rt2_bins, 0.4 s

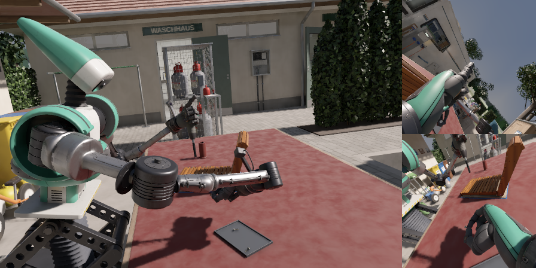R 471 -130 77, -82 9 -57, 15 99 -6, 0, tips 18 41 106, 19 53 108, 7 45 62, -10 43 56, -22 42 51. L 435 139 331, -24 -93 28, -96 18 -23, 0, tips 65 -96 79, 21 -40 74, 5 -41 76, -11 -35 72, -28 -43 75. Base. Camera 361 -936 481, 11 97 -22, 99 -14 -9

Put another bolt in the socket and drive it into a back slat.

0 93 165 145 110 193 81 255 128 128 128 128 128 128 128 128 128 128 128 128 128 128 128 91 74 146 106 123 106 254 128 128 128 128 128 128 128 128 128 128 128 128 128 128 128 128 128 128
